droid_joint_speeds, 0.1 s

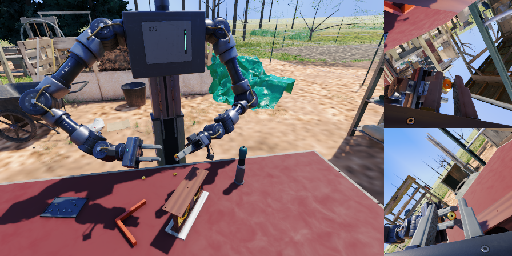R joints 35 49 -94 98 31 26 -91, 468 -136 257, 46 88 8, 70 -31 -64, 32. L joints 20 23 -63 96 -4 0 -14, 469 -58 223, 46 -88 -11, 69 27 67, 17. Torso joints 907. Base. Camera 1040 -177 665, -84 26 -48, 30 95 -2

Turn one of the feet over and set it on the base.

[0.08, 0.27, -0.35, 0.23, -0.19, -0.26, -0.64, 0.63, 0.16, 0.25, -0.29, 0.35, 0.11, -0.62, -1.21, 1.00, -0.004, 0.000, 0.000, 0.00]
